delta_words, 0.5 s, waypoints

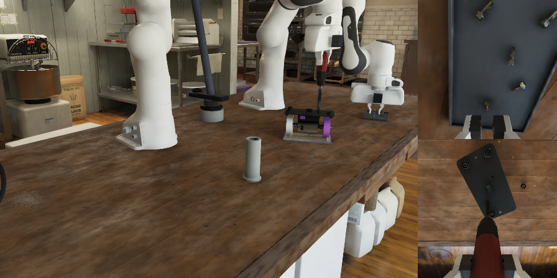R 366 126 1218, 0 100 0, 65 0 76, 27. L 692 364 1520, 0 100 1, 95 0 -33, 11. Camera 396, 0 30 95, 100 0 0

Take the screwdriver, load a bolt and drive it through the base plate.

R down 8 tipaway 0 close 27 L right 0 tipaway 0
